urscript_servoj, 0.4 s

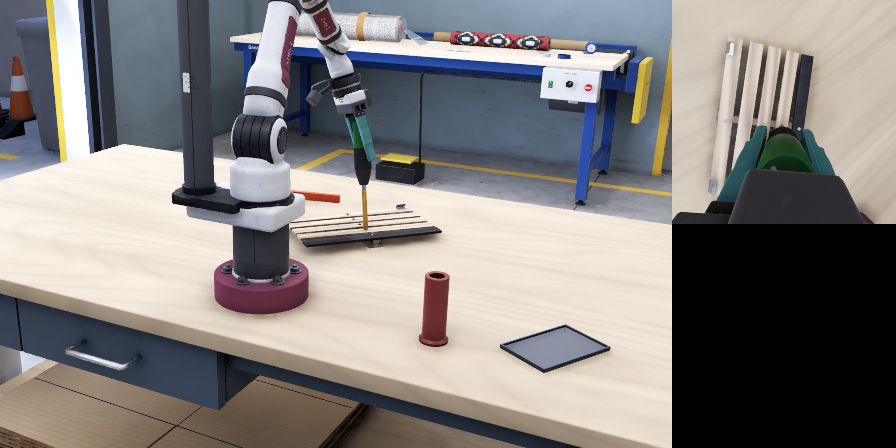R joints -8 24 103 -40 65 44, 398 -23 179, 5 -32 -95, -64 -73 21, 37. Camera -1171 -719 600, 85 42 -32, 44 -90 2
servoj([-0.1391, 0.4145, 1.7977, -0.7065, 1.1321, 0.7635])
rq_move(137)

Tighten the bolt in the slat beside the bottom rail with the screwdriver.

servoj([-0.1975, 0.5251, 1.6603, -0.7934, 1.2880, 0.7484])
rq_move(255)
